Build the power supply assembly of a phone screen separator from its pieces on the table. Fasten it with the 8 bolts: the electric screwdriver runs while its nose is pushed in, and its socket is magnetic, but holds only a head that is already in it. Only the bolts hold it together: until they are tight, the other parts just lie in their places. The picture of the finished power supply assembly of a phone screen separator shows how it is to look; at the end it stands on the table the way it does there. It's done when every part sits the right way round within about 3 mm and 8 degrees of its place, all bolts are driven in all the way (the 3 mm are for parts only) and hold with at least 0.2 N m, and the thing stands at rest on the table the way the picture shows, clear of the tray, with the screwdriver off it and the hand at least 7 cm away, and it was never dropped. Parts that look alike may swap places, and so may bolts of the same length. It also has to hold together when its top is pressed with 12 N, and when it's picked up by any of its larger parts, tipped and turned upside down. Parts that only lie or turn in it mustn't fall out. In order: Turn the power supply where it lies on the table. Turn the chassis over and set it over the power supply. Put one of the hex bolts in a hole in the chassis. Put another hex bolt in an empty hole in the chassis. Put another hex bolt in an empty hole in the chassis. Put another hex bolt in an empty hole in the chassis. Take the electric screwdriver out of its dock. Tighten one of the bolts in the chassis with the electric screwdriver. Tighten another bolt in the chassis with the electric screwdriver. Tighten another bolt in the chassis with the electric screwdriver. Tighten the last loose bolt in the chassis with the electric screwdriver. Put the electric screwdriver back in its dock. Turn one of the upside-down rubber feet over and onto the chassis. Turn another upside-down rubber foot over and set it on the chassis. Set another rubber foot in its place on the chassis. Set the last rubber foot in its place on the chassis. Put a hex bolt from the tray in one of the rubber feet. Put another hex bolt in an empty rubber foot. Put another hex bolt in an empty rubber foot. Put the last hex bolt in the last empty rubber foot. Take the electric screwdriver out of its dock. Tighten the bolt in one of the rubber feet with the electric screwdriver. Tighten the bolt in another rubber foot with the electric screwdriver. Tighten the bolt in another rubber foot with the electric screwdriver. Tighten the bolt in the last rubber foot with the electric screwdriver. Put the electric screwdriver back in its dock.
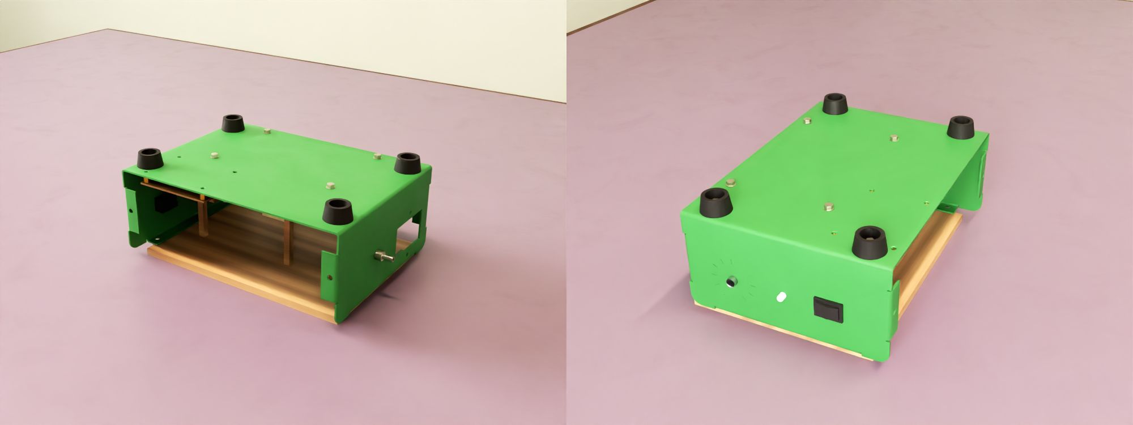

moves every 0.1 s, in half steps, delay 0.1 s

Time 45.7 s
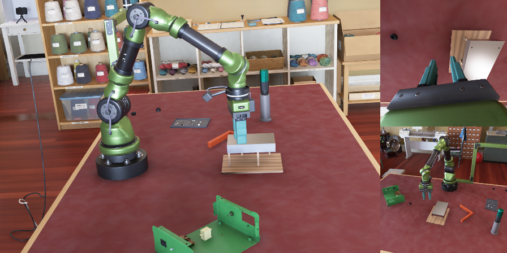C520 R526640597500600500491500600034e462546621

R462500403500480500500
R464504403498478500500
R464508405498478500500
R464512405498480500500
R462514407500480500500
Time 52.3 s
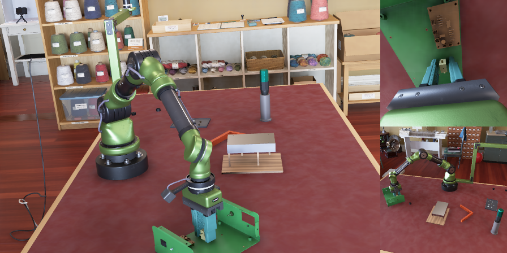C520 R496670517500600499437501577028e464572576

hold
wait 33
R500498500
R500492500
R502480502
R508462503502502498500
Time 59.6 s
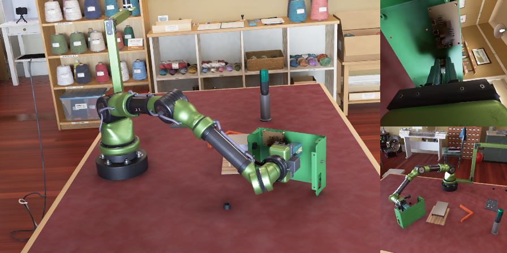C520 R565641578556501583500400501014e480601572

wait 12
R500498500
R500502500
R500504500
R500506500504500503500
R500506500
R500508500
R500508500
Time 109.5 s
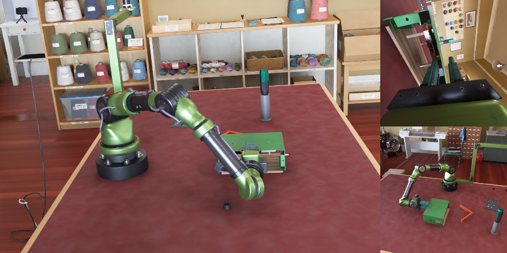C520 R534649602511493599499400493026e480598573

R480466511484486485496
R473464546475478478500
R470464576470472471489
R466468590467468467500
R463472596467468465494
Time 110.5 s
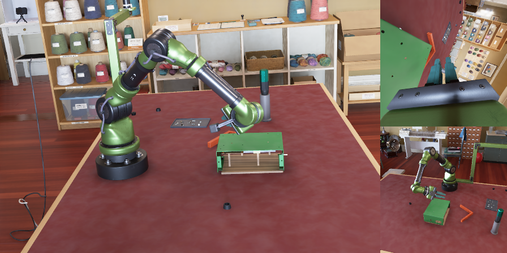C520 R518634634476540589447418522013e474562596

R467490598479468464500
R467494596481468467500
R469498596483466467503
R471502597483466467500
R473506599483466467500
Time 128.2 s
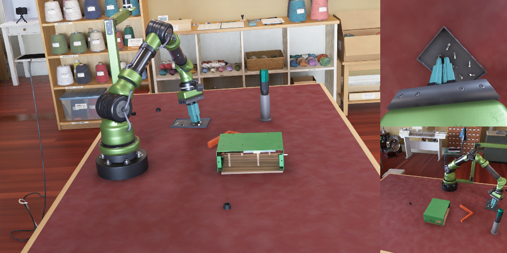C520 R493669731513598486425501434006e470568677

hold
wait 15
R500498500
R500496500
R500484500
R502470500
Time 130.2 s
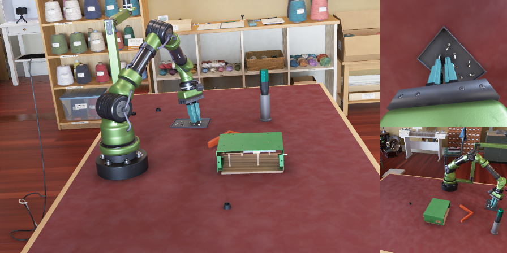C520 R493669731513598486425501434011e470568677

R503458492504502503500
R505450481507508507500
R508446463514516512503
R508444445523524520500
R511446429529530525506
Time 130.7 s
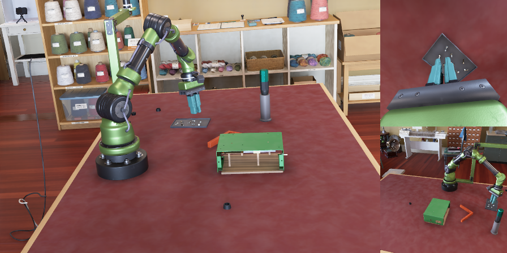C520 R494657727507599492421501438011e469560668

R513452417532536529500
R516456411532538531503
R518458412528538531500
R518460412526538530503
R520462410524538530500
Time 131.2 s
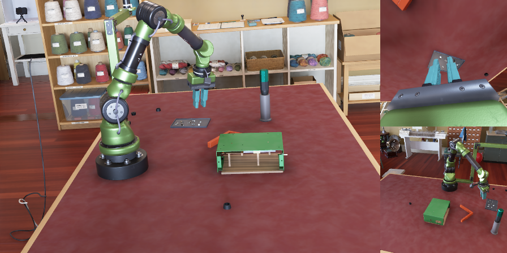C520 R498645705484597520406492466020e467548641

R520466408521538532500
R523468402521538532500
R523474400520538531503
R527478403518536531500
R527484403516536531500
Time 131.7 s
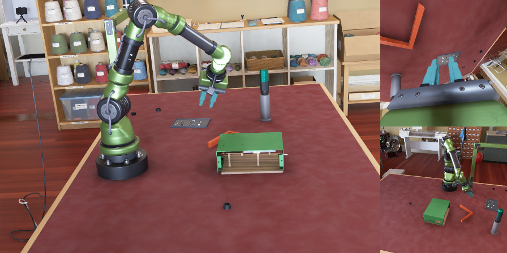C520 R504636680471583547405469496026e462545625

R528488399516536531500
R526492399515536533500
R525498401517536533500
R525502403517536533500
R527504401517536533500
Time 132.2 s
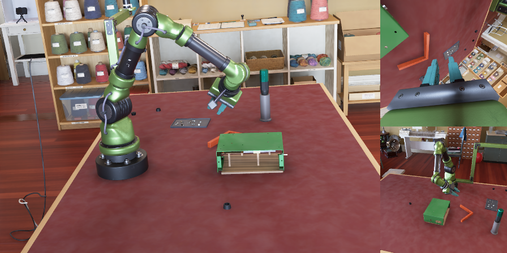C520 R511633653469565569421442519026e466550612

R530506399517536535500
R529508401519536535500
R531512404523536534500
R533516406525536532500
R535522406527536533500
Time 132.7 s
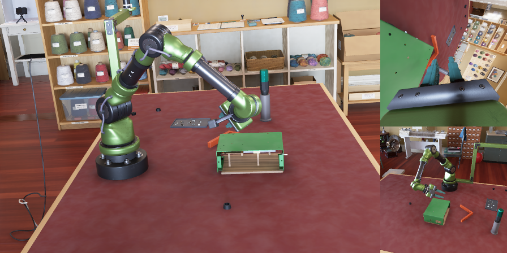C520 R519634627479542588452417528026e473562593

R533526406529536535500
R532530408531534533500
R532532410532534531500
R530534426528532527500
R524536449523526520500
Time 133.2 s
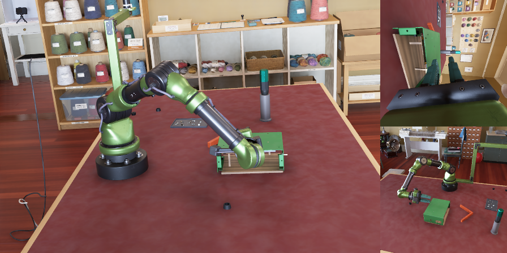C520 R528641602501513599488402513026e476585575

R517534478516516513500
R510530502509508505500
R506522515
R502514514
R500506510
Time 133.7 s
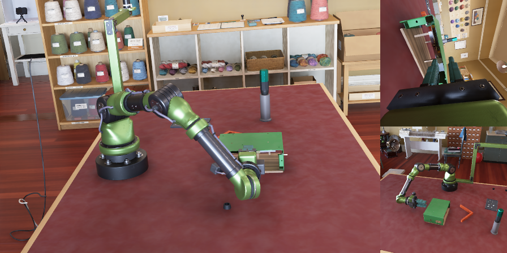C520 R532649596513500599499400501026e477597571

hold
hold
hold
hold
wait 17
R501500504
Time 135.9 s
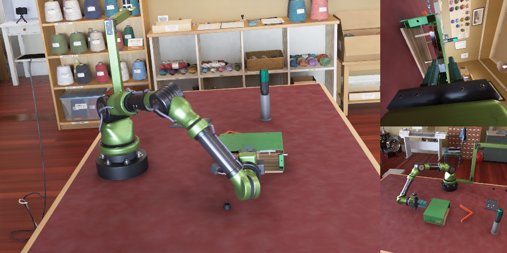C520 R532650598513501599499400501026e477597571

R502500510
R505500521
R508500529
R508500538
R506500537
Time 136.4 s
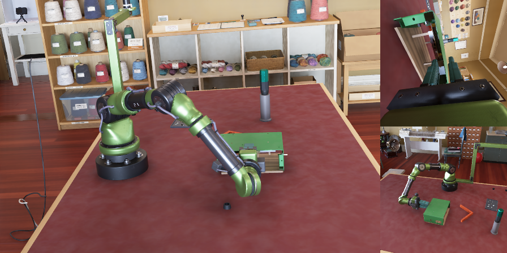C520 R533650602513501599499400501026e479595573

R505500533
R502500525
R502500516
R501500508
hold
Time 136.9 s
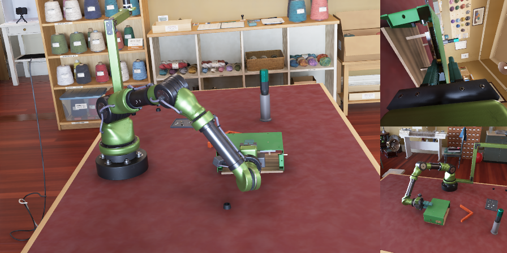C520 R534651610513501599499400501026e481592576

hold
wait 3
R500500500500502500474
hold
hold
hold
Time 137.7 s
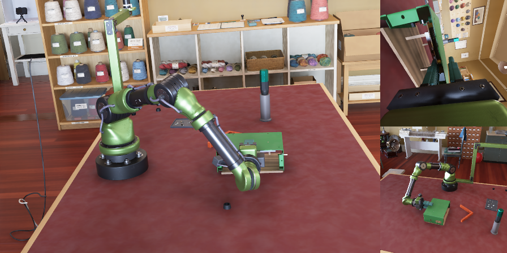C520 R534650610514501599499400501026e481592576

hold
hold
R500500500500498500500
hold
hold
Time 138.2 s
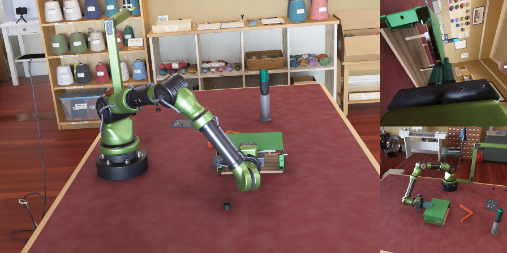C520 R534650610513500599500400500006e481592576

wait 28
R500500500500500498500
R502498498502500498500
R502496498504498499500
R505494497506498499500
R505492497506498499500
R503492496508498499500
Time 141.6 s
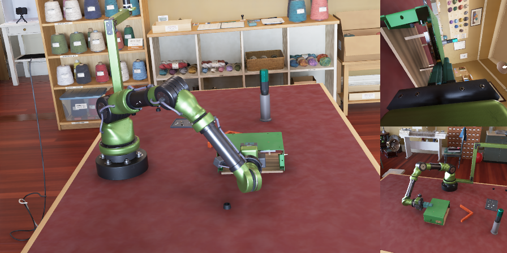C520 R534650609512498599500400498006e481593576

R502492498508498499500
R502494498506500499500
R502494500504500499500
R502496500
hold
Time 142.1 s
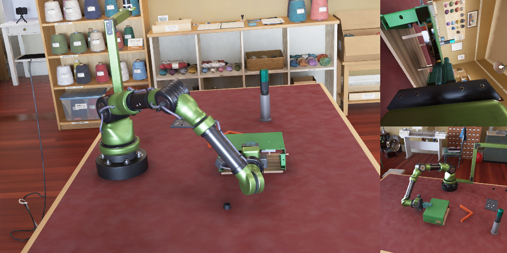C520 R535649609511494599499400494006e481596575

R500496500504500501500
hold
hold
R500496500504500499500
hold
hold
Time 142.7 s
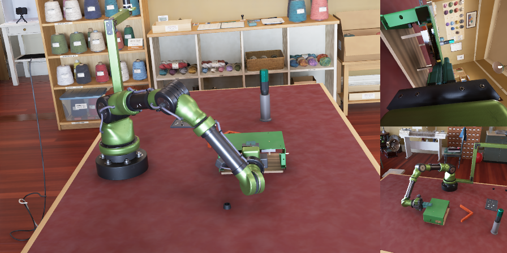C520 R535649609511493599498400493006e481596575

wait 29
R500498502504500501500
hold
R500500500
R500502500504502501500
hold
R500500500
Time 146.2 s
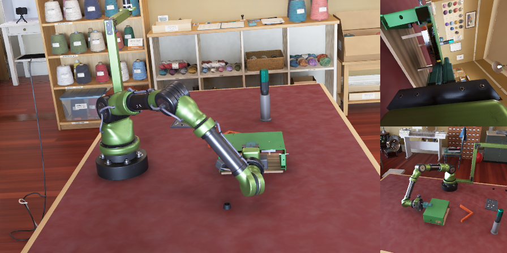C520 R535649609511492599499400492006e481597574

hold
hold
R500498500502500500500
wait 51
R500500500500500500520
hold
hold
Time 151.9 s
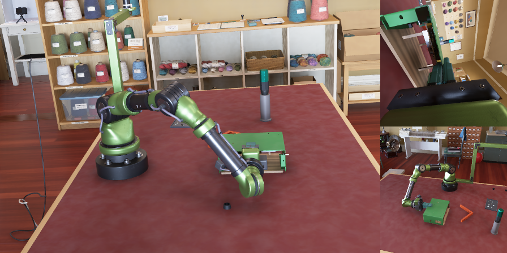C520 R535650609512493599499400493006e481597574

hold
hold
hold
hold
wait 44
R499500496
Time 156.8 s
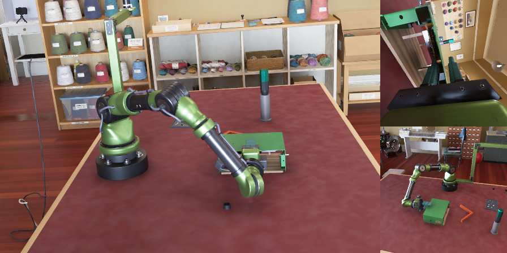C520 R535650609512492599499400492026e481597574

R499500492
R497500479
R495500465
R493496450
R492488444
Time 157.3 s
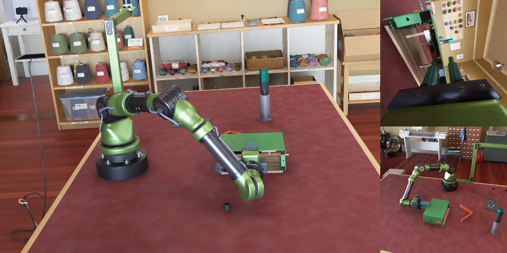C520 R534650603512492599499400492026e479599572

R493470450
R495452465498498500496
R493434493493494495500
R488428523486488488492e493426521
R480436554479480481500
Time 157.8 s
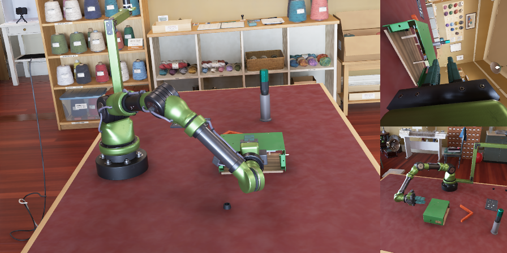C520 R532638595509496600497400496018e474596569

R472452575472474473497
R466468590469468467500
R465482598467466465500
R462492603467466465500
R462498605469466463496
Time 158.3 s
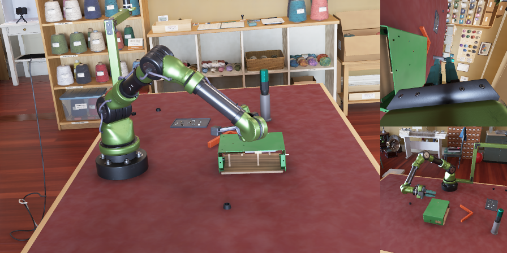C520 R524628617486523596468407518015e473573582

R462502605473466464500
R462504603475466464500
R464504604477466464500
R466506602479466464500
R466508602481466465500
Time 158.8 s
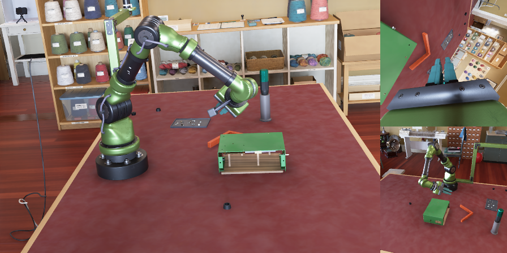C520 R514629645471552580433429522011e468555600

R467508600481466467500
R467510598483466467500
R467512598483464467500
R469516598483464467500
R473516599482466469500
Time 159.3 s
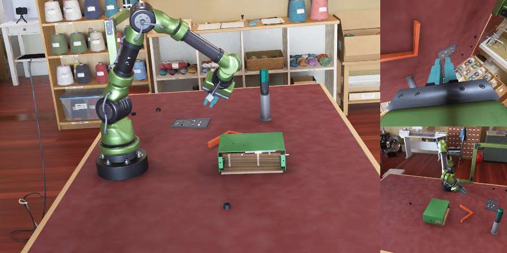C520 R505632672467574559410456505011e462547617

R473518599482466469500
R472520601480464469500
R473522599479462468500
R475522597479462468500
R477524596477464468500
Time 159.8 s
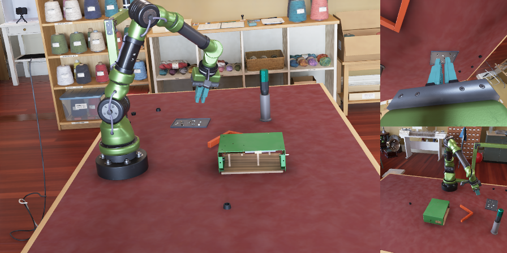C520 R498637698475591534404482478011e463546631

R479528598472464469500
R475532597470462469500
R476536593468462469500
R477542585468464469500
R478552578470468471500
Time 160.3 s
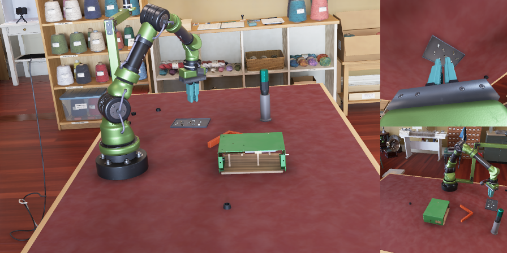C520 R492644722493600507413498451011e469553653

R485556560475474478500
R491554543480482485500
R496542524489490490500
R497528510497496495500
hold
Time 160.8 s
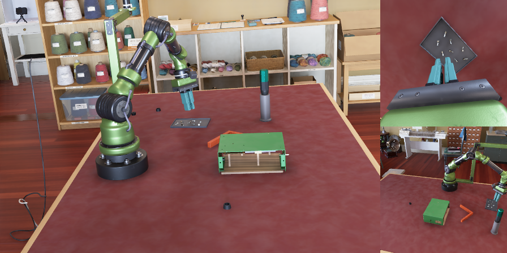C520 R488658736512598486425500434011e468565676

R500504500
R500500500
hold
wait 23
R503502496
R507506493
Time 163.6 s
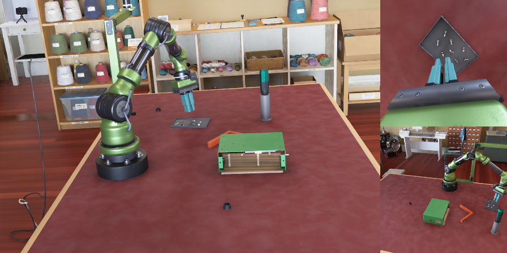C520 R488659736513598487425501434011e468566677

R514512486500502500500
R519520479
R520526477500502500500
R517528480
R510526487500502500500
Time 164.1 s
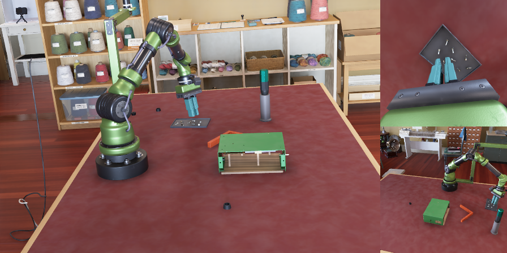C520 R492664732512598487424501435011e470566675

R505524493
R502518498
R502514500
R500508502
R500504500
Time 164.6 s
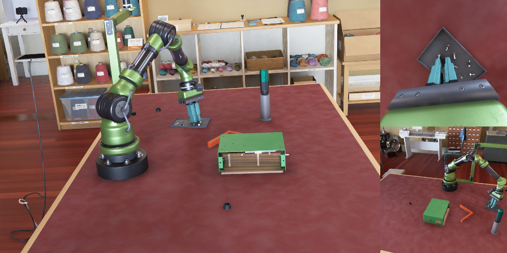C520 R493669731512598486424501435011e472568676

R500502500
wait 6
R500502500498500500489
hold
R500502500500500500500
hold
hold
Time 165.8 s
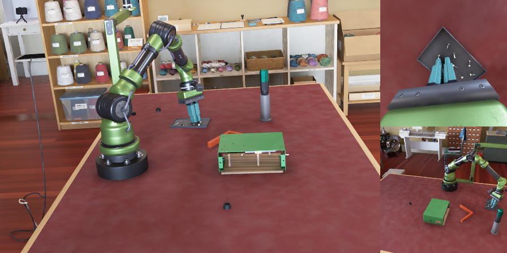C520 R493669731512598486424500435006e472569676

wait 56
R500496500
R500486500
R503470496
R505454491496500497500
R516450472491500493500
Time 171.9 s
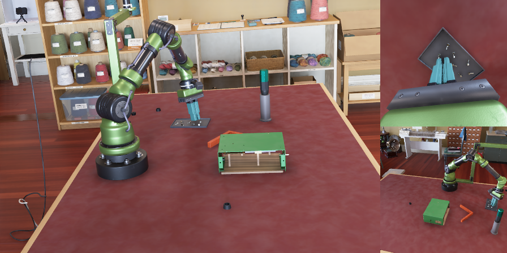C520 R493667731512598486424500435006e471567675

R529454454486500488500
R541464429478500483500
R550472411473500478500
R555476403469500475500
R559478402468500473500
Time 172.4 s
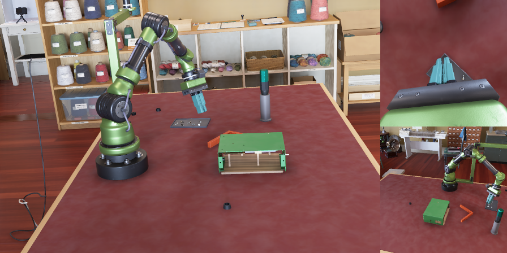C520 R502655716525593472424501435006e467560670

R559478402468498473500
R558480400467498475500
R558478400469500475500
R559476402470500473500
R559474404468500473500
